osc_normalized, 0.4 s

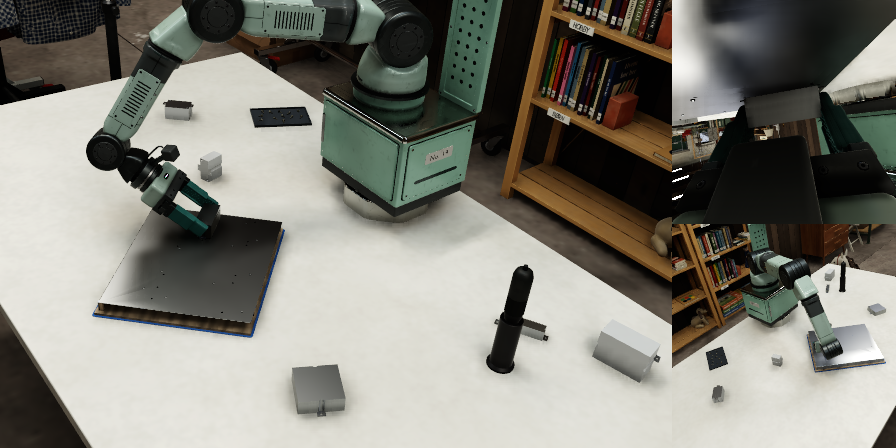R 411 -84 813, -58 57 -58, -71 -71 0, 74. Camera 1040 1033 1687, -54 -62 -57, -78 62 7

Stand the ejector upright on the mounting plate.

[-0.003, 0.003, -0.028, 0.000, 0.000, 0.000, -0.36]
